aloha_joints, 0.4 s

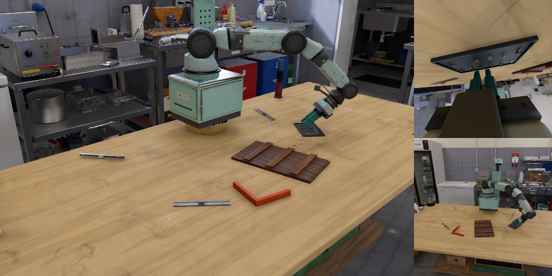R joints -48 83 3 52 -4 93 0, 302 314 34, -46 -58 -67, 78 -63 1, 12. Camera 1220 -1065 647, -69 60 -40, 66 75 0
[-0.839, 1.448, 0.052, 0.911, -0.069, 1.621, 0.007, 0.13]

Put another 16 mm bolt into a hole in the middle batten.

[-0.840, 1.461, 0.055, 0.904, -0.067, 1.615, 0.007, 0.13]
